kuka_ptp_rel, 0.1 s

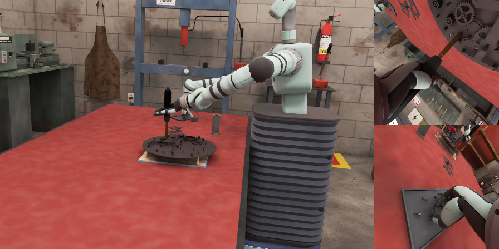R joints 52 36 -35 49 115 -84 -56, 569 -232 0, 0 0 -100, 13 99 0, 0, tips 15 34 90, 16 45 91, 6 36 58. L joints 49 85 -70 105 -17 -30 28, 584 409 165, 85 49 -20, -42 86 29, 0, tips 14 -56 97, 17 -61 105, 4 -32 101. Torso joints 242. Base. Camera 215 1853 501, 16 -96 -25, -98 -17 5

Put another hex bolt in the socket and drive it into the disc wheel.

R: SET_middle({middle_x 0.0, middle_y 0.0, middle_z -1.6})
L: PTP_REL {A1 -0.03, A2 0.06, A3 0.02, A4 0.07, A5 -0.01, A6 -0.01, A7 0.02}
